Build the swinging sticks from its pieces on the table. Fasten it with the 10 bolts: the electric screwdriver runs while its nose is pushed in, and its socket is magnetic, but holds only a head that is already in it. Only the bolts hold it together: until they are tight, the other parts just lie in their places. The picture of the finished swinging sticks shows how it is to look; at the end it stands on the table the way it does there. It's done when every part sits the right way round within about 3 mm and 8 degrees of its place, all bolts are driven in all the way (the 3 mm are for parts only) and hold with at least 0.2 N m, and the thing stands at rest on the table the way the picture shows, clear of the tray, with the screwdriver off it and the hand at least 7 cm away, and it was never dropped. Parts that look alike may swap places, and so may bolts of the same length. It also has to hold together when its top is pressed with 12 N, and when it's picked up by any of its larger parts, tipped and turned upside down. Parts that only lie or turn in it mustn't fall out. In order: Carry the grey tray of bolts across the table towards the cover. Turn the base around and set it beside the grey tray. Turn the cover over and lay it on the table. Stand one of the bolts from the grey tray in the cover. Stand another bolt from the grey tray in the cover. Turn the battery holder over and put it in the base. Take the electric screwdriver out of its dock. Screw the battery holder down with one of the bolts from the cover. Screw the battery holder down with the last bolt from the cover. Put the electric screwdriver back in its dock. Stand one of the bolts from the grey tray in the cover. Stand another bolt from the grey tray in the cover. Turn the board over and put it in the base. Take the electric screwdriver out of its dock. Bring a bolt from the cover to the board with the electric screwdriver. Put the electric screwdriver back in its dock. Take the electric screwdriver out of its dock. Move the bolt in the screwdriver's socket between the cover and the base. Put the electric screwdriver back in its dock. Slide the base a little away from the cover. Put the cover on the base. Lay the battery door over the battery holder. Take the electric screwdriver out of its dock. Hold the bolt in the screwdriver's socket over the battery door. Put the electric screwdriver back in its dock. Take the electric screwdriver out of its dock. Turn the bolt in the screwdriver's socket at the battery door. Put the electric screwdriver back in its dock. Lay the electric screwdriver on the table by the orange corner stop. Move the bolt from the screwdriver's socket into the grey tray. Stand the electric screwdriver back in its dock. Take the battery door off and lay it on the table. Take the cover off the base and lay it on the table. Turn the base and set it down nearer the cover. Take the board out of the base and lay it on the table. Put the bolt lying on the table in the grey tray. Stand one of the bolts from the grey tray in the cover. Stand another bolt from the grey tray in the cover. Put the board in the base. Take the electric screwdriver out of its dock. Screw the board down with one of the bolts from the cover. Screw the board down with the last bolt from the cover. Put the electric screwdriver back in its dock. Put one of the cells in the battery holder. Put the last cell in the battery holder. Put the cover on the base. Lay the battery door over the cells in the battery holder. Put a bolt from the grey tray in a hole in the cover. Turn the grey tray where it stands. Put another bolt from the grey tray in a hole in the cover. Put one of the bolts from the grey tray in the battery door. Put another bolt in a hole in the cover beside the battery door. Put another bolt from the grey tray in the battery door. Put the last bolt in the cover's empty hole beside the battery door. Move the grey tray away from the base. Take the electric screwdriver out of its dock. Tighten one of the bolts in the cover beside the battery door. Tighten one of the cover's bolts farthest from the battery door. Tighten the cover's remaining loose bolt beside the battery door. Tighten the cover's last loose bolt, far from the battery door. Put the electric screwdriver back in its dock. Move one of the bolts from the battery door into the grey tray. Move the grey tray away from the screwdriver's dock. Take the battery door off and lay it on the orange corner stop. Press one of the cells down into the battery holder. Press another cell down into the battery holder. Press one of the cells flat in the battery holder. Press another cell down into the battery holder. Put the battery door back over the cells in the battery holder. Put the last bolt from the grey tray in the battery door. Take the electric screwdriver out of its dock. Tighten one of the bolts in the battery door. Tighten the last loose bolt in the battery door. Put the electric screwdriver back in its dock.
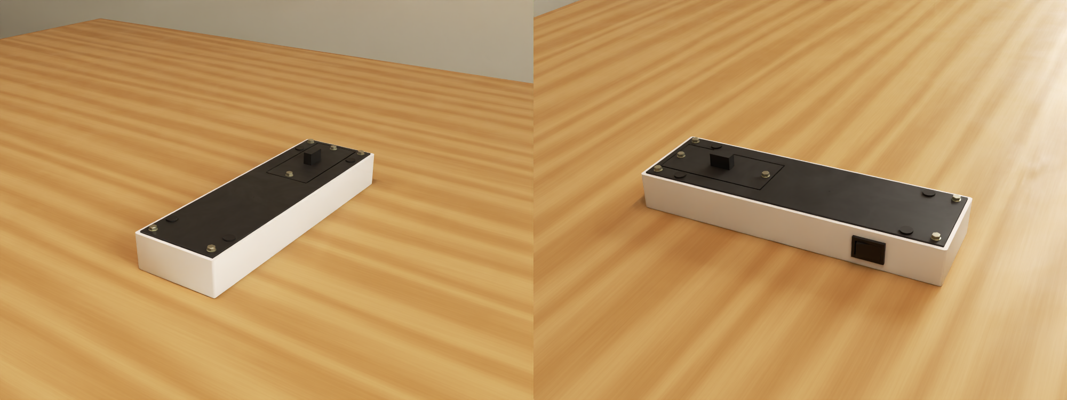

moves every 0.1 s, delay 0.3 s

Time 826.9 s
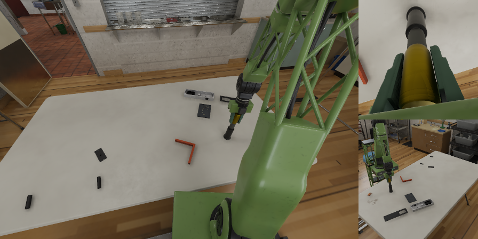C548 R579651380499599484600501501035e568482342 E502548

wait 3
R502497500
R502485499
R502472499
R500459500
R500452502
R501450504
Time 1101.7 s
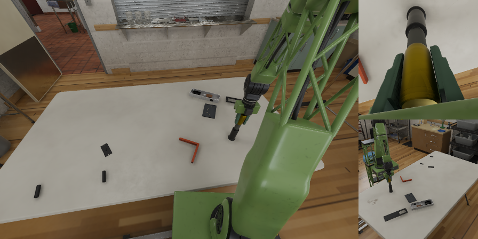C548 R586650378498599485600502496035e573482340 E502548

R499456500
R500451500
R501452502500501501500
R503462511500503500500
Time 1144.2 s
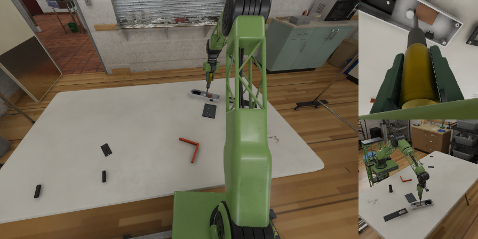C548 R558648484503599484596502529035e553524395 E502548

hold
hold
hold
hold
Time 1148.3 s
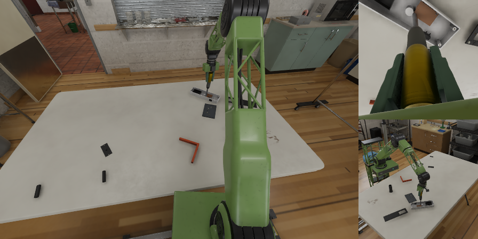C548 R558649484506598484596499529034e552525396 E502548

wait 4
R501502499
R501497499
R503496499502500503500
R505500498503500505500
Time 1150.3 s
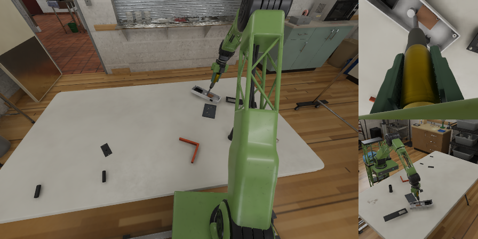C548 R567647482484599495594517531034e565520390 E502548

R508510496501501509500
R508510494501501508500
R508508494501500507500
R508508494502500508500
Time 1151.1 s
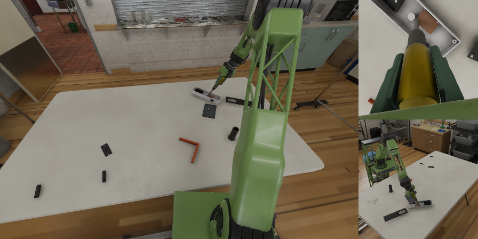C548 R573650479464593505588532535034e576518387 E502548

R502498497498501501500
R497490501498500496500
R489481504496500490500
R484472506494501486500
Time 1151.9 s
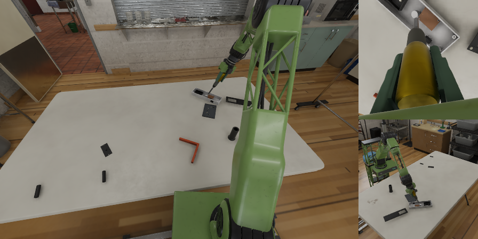C548 R572642479472596499591527530034e574516385 E502548

R524500492492526495500
R525501492493526495500
R525500491493526494500
R526501491493527494500
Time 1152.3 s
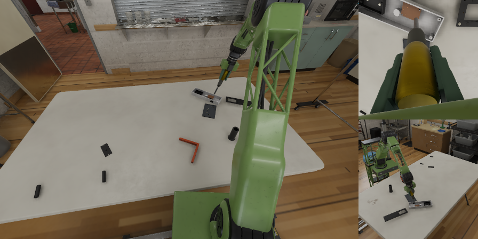C548 R580640476481598494598519494034e573514384 E502548

R525502492495525495500
R523500493496523495500
R518499494496518495500
R513499496497512497500
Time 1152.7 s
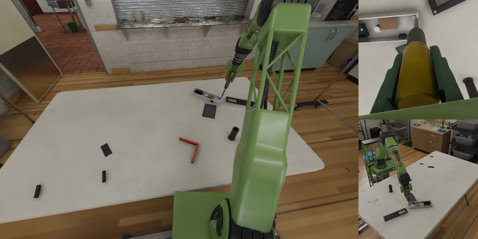C548 R591641472485598490588508454034e577515383 E502548

R507499497499507498500
R503499498499503499500
hold
R500499500500500500500
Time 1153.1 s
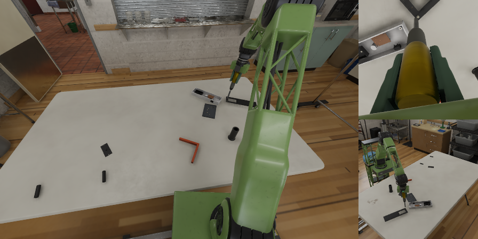C548 R598641470488599488575501434034e581515383 E502548

hold
R500499500
hold
hold
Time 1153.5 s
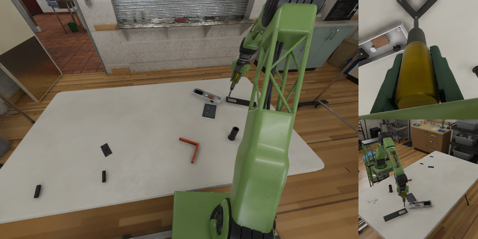C548 R599641470488599488574500432034e581515383 E502548

hold
hold
hold
hold
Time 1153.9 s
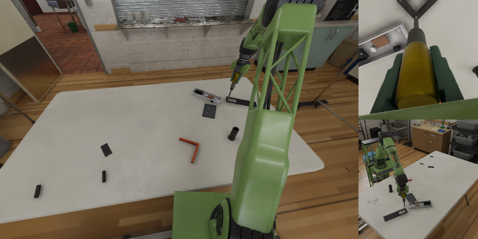C548 R599641470488599488574500432034e581515383 E502548

hold
hold
hold
hold
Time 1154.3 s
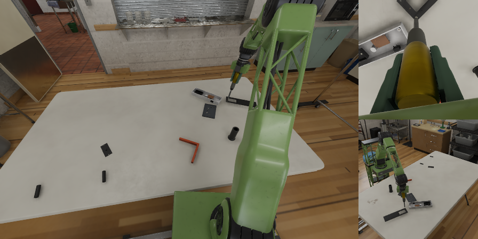C548 R599641470488599488574500432034e581515383 E502548

hold
hold
hold
hold
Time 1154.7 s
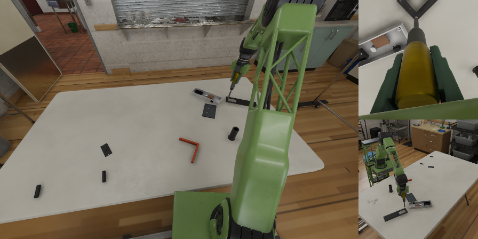C548 R599641470488599488574500432034e581515383 E502548

hold
hold
hold
hold
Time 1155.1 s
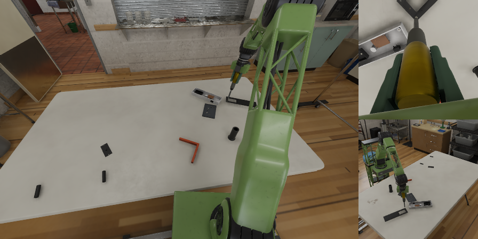C548 R599641470488599488574500432034e581515383 E502548

hold
hold
hold
hold
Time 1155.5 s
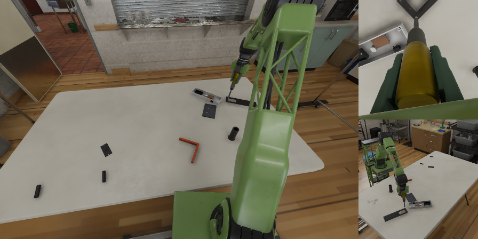C548 R599641470488599488574500432034e581515383 E502548

hold
hold
hold
hold
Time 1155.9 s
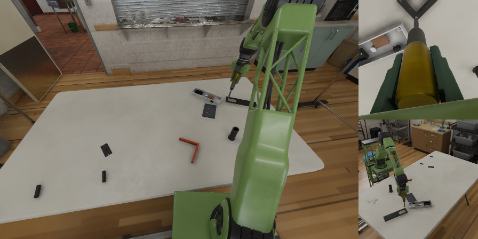C548 R599641470488599488574500432034e581515383 E502548

hold
hold
hold
hold
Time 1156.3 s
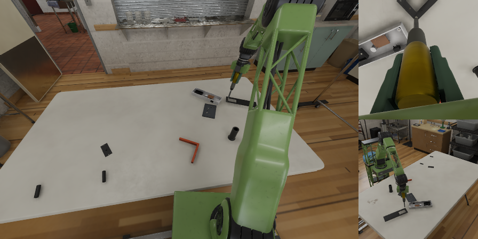C548 R599641470488599488574500432034e581515383 E502548

hold
hold
hold
hold
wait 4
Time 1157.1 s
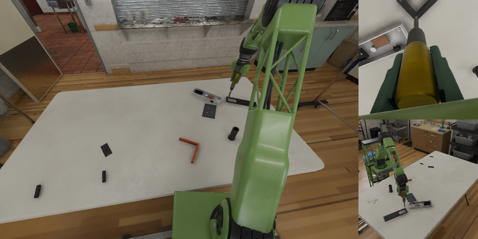C548 R599641470488599488574500432034e581515383 E502548

hold
hold
hold
hold
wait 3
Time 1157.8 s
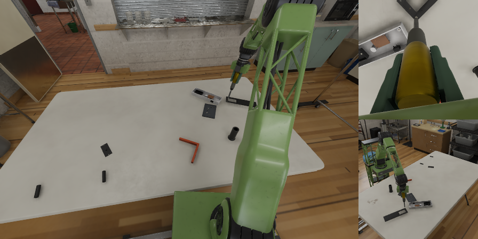C548 R599641470488599488574500432034e581515383 E502548

hold
hold
hold
hold
hold
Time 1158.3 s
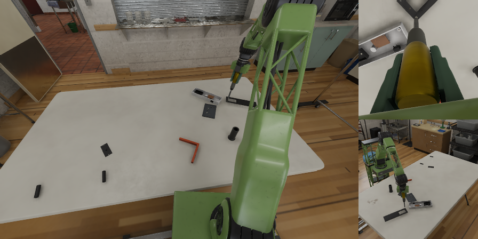C548 R599641470488599488574500432034e581515383 E502548

hold
hold
hold
hold
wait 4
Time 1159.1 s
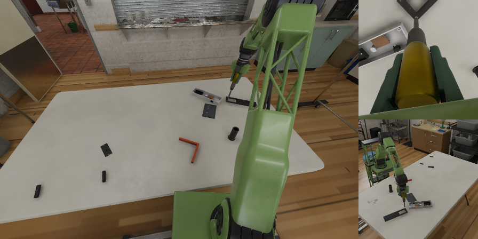C548 R599641470488599488574500432034e581515383 E502548

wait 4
R500500500
R499506499
R498513498
R498513498
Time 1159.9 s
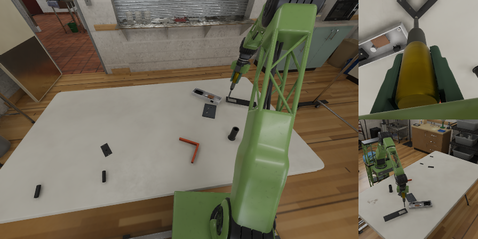C548 R599641470488599488574500432034e581515383 E502548

R499509499
R500504499
hold
hold
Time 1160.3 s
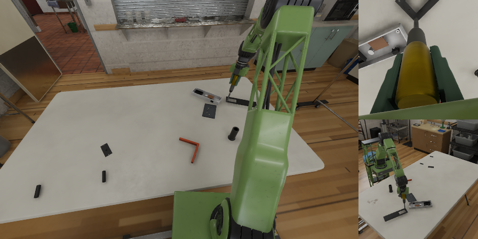C548 R598646469488599488574500432034e581516384 E502548

hold
hold
hold
hold
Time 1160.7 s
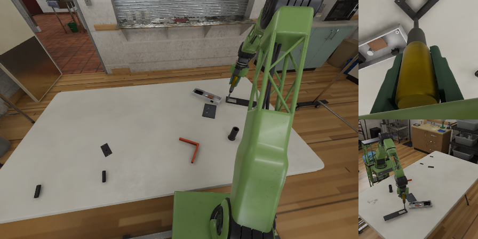C548 R598647469488599488574500432034e581517384 E502548

hold
hold
hold
hold
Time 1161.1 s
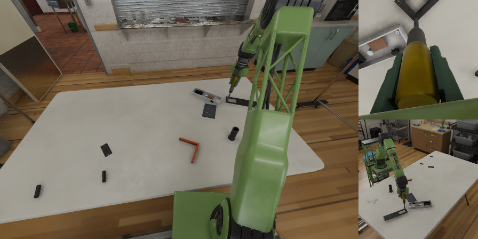C548 R598647469488599488574500432034e581517384 E502548

hold
hold
hold
hold
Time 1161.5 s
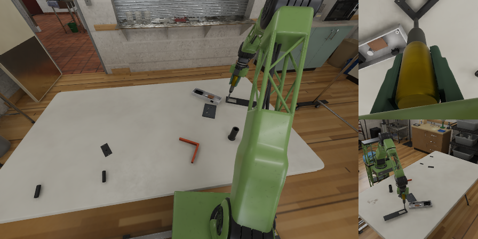C548 R598647469488599488574500432034e581517384 E502548

hold
hold
hold
hold
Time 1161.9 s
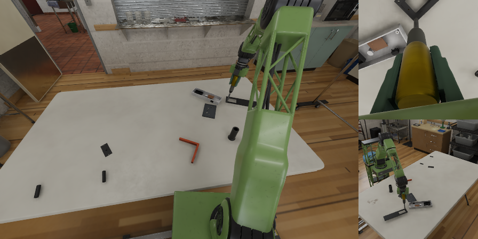C548 R598647469488599488574500432034e581517384 E502548

hold
R499500500
R498501500
hold
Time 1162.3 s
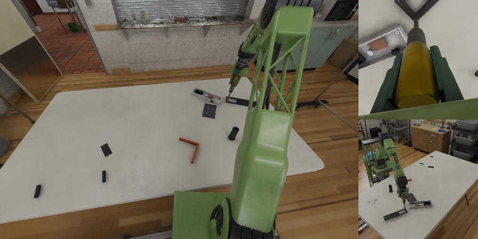C548 R598647469488599488574500432034e581517384 E502548

hold
hold
hold
hold
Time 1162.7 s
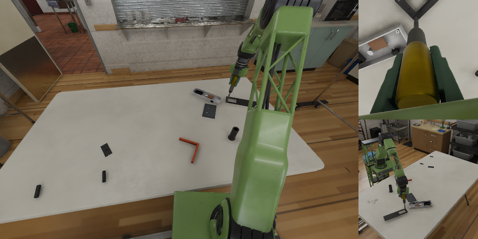C548 R598647469489599488574500432034e581517384 E502548

hold
hold
hold
hold
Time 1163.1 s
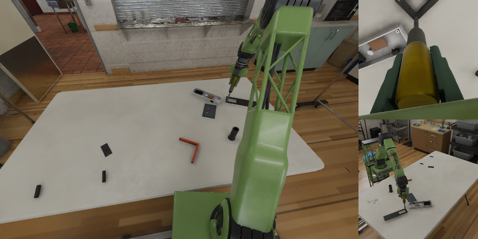C548 R598647469488599488574500432034e581517384 E502548

hold
R502502500
hold
hold
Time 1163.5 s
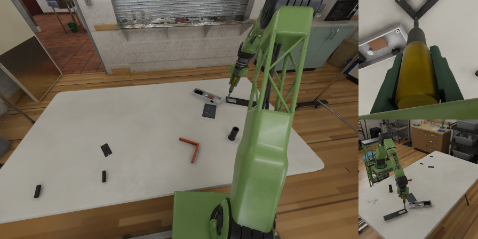C548 R598647469488599488574500432034e581517384 E502548

hold
hold
hold
hold
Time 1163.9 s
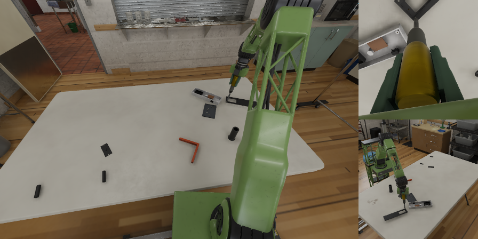C548 R598647469488599488574501432034e581517385 E502548

hold
hold
hold
hold
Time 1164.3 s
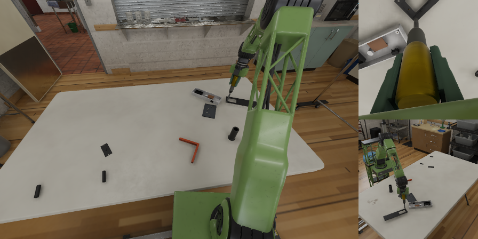C548 R598647469488599488574500432034e581517384 E502548

hold
R500502500
R499503500
R499504499500494500500
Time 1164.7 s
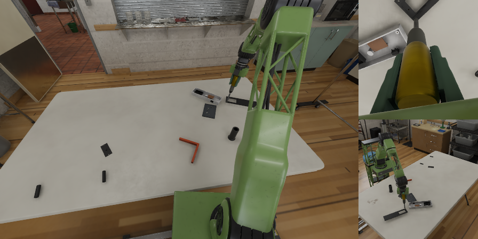C548 R598647469488599488574500432034e581517384 E502548

R500504499500486501500
R501504499500482501500
R501505499501481501500
R500504499501481500500
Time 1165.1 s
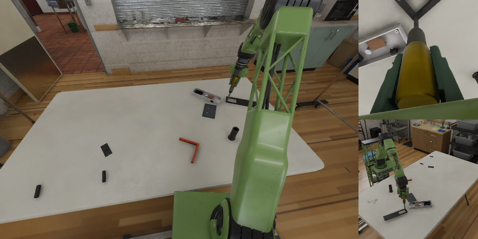C548 R598647469489599487578501438034e581517385 E502548

R501504499500481500500
R501504500500481501500
R500503500500481501500
R500499499501481501500
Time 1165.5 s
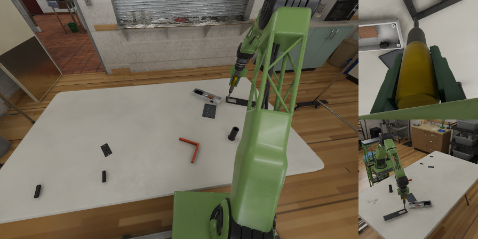C548 R598648468493599486593502463034e580517385 E502548

R501499499501481501500
R502500499500481500500
R501500500500481500500
R500500500501482501500
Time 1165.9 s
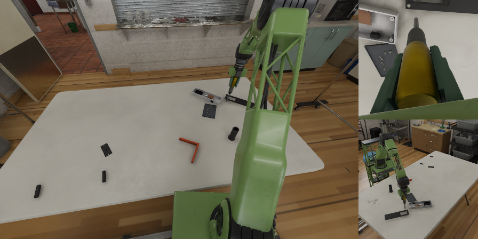C548 R599649468496599485600503492034e579518386 E502548

R501500500501482501500
R501501501501481500500
R501501502500481500500
R501500501500481501500
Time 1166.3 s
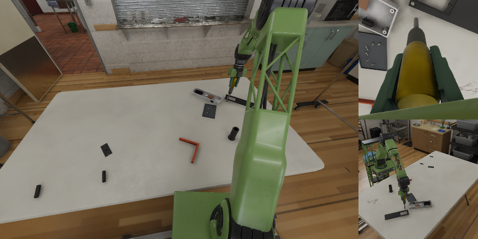C548 R599649468499599485598504520034e579518386 E502548

R501499500501482501500
R500499500501482501500
R500499500500482500500
R500500501500488500500
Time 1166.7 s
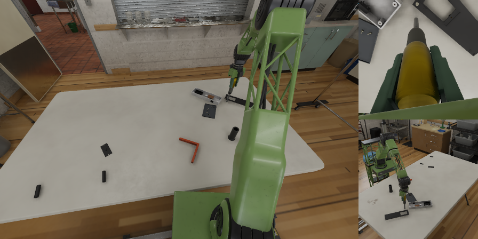C548 R600650468503599486587504548034e578518386 E502548

R500499500
R500498500500499500500
R500496500
R501495500
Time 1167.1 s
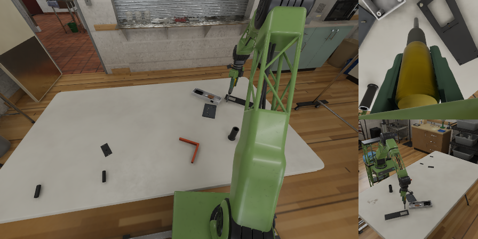C548 R600650468506599488575504566034e577517386 E502548

R501494500
R500493501
R499492501
R498490500501500500500
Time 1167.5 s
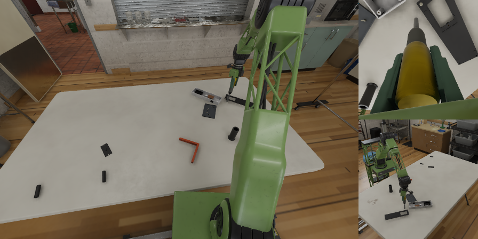C548 R600649468506599488575504566034e577517385 E502548

R496487500502500499500
R494488501502500498500
R494491501502500498500
R496495501502500499500
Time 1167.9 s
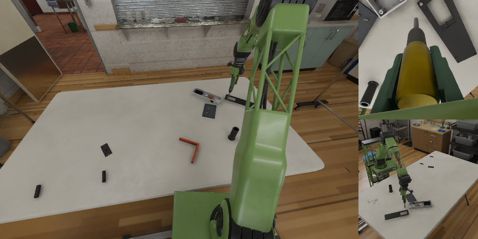C548 R599645468506599489575503566034e576515384 E502548

hold
hold
hold
hold
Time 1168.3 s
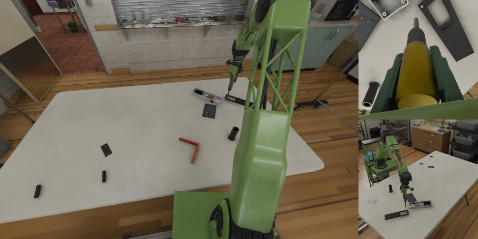C548 R597642469508599492575499566034e574512382 E502548

hold
hold
hold
hold
hold
